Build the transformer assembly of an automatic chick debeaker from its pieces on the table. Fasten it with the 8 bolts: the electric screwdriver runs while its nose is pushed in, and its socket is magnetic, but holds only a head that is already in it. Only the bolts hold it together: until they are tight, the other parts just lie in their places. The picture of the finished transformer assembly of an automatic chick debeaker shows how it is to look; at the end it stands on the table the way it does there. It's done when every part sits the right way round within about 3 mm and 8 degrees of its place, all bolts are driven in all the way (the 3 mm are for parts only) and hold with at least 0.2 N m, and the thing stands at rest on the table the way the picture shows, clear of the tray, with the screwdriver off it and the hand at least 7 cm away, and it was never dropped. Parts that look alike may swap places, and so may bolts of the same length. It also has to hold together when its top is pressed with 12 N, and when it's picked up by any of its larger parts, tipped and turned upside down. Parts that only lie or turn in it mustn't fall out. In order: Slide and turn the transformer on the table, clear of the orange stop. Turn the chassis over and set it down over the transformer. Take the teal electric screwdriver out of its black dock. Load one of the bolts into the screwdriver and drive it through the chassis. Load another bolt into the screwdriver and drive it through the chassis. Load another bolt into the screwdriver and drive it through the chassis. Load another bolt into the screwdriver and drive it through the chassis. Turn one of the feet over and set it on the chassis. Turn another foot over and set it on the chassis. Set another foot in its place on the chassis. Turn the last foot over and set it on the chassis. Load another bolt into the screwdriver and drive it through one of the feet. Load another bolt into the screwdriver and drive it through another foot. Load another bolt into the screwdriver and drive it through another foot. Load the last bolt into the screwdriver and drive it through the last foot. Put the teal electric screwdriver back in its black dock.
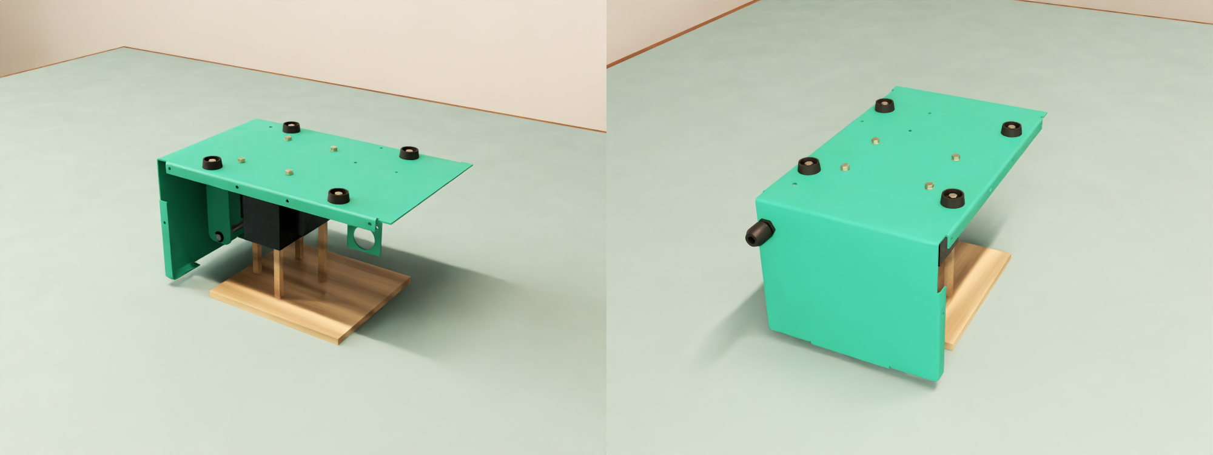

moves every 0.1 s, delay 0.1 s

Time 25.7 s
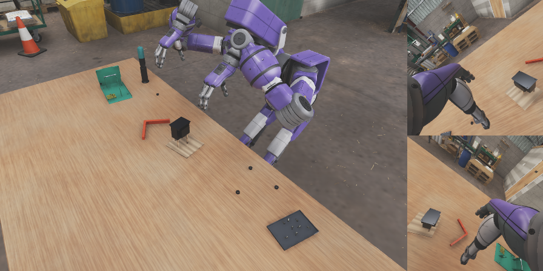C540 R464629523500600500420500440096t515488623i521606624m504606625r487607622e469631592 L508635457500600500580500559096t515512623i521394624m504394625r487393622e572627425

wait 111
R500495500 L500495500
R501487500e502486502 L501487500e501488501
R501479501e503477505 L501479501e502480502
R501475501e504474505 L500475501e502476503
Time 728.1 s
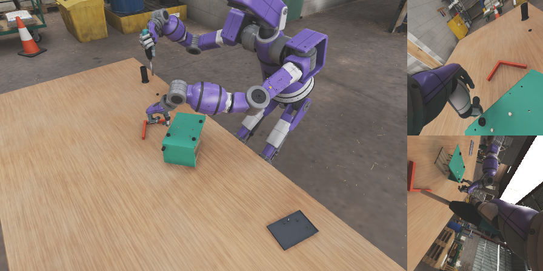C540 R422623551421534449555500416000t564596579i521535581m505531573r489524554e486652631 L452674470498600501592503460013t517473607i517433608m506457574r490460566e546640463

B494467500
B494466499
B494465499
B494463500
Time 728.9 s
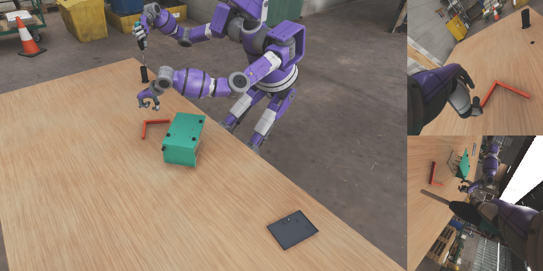C540 R408623579421534449555500416000t564596579i521535581m505531573r489524554e472652659 L437674499498600501592502460013t517473607i517433608m506457574r490460566e532640491

B494462500
B494461500
B493462500
B493464500
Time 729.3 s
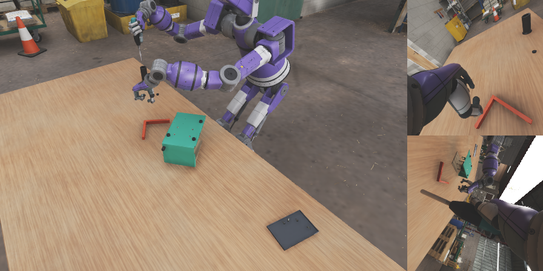C540 R400623595421534449555500416000t564596579i521535581m505531573r489524554e464652675 L429674514498600501592502460013t517473607i517433608m506457574r490460566e524640506

B494466500
L501500499 B495466500
B495467500
B495470500
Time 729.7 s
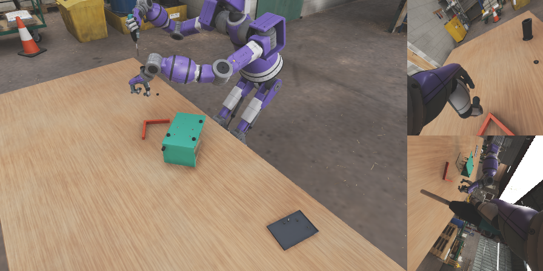C540 R393623609421534449555500416000t564596579i521535581m505531573r489524554e457652689 L422674528498600501592502460013t517473607i517433608m506457574r490460566e517640520

B495472499
B495475499
B496477500
B496479500
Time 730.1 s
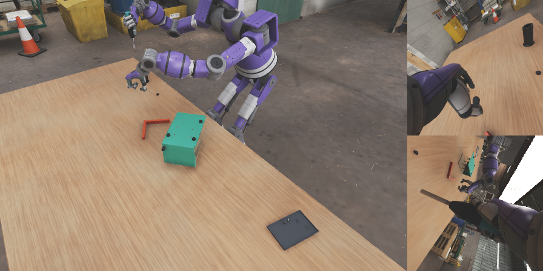C540 R387623620421534449554500416000t564596579i521535581m505531573r489524554e451652700 L417674540498600501592502460013t517473607i517433608m506457574r490460566e511640532

B497482500
B498486500
B498489500
B498492500
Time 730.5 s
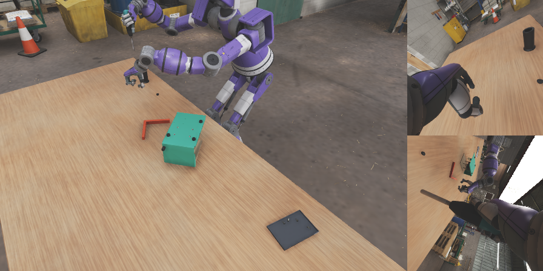C540 R383623628421534449554500416000t564596579i521535581m505531573r489524554e448652708 L413674547498600501592502460013t517473607i517433608m506457574r490460566e507640539

B499495500
hold
hold
hold
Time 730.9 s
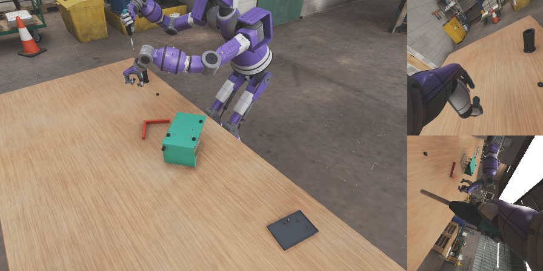C540 R382623630421534449554500416000t564596579i521535581m505531573r489524554e447652710 L412674550498600501592502460013t517473607i517433608m506457574r490460566e506640541

hold
hold
hold
hold
